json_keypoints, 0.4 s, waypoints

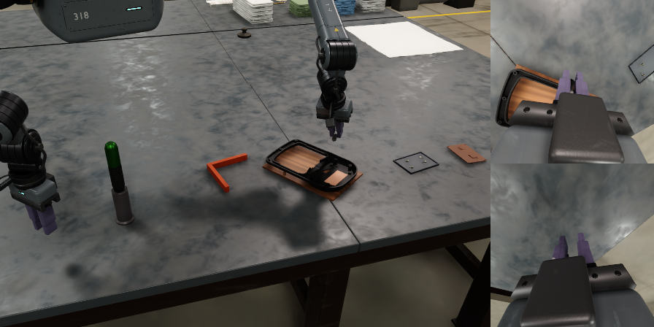R 381 -291 91, 0 0 -100, 86 51 0, 22. L 373 554 87, -14 33 -93, 82 56 8, 12. Base. Camera 1242 -275 758, -72 42 -56, 50 87 0
{"right": {"points": [381.5, -291.2, 211.4, 362.9, -301.9, 91.4, 399.4, -280.5, 91.3]}, "left": {"points": [389.8, 513.7, 198.6, 386.5, 562.8, 88.0, 359.8, 544.7, 85.5]}, "base": [0.0, 0.0, 0.000]}

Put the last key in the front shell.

{"right": {"points": [381.4, -291.1, 211.3, 362.9, -301.8, 91.3, 399.3, -280.4, 91.2]}, "left": {"points": [440.3, 445.9, 191.0, 443.6, 499.7, 82.8, 414.8, 492.4, 82.3]}, "base": [0.1, 0.2, 0.000]}
